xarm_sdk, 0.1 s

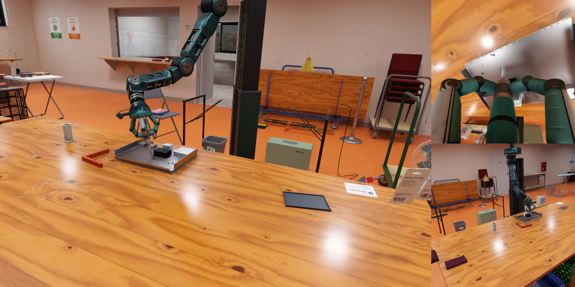R 384 346 113, -23 14 -96, 8 -98 -17, 24, tips 0 -21 135, 18 11 134, -17 10 133. Base. Camera 231 1474 494, -12 -93 -34, -99 11 5
arm.set_servo_cartesian([383.7, 345.9, 113.1, -170.2, 12.7, 6.7])
arm.set_gripper_position(140)
arm.move_thumb(0.0, -20.7, 134.6)
arm.move_index(18.2, 10.5, 133.8)
arm.move_middle(-17.0, 9.8, 133.4)
base.move(0.0, 0.0, 0.0)

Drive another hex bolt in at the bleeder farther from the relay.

arm.set_servo_cartesian([383.0, 345.2, 114.0, -170.4, 12.6, 6.7])
arm.set_gripper_position(51)
arm.move_thumb(0.0, -11.6, 128.8)
arm.move_index(0.8, 0.6, 119.5)
arm.move_middle(-1.0, 6.8, 123.4)
base.move(0.2, 0.0, 0.0)
